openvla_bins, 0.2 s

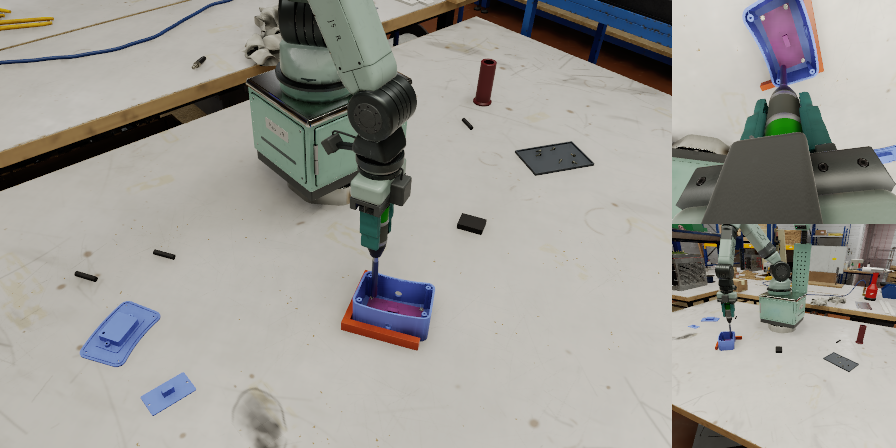R 64 13 986, 1 77 64, -47 57 -68, 35. Camera 816, 0 -76 -65

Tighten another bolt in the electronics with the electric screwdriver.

126 129 131 128 128 128 0
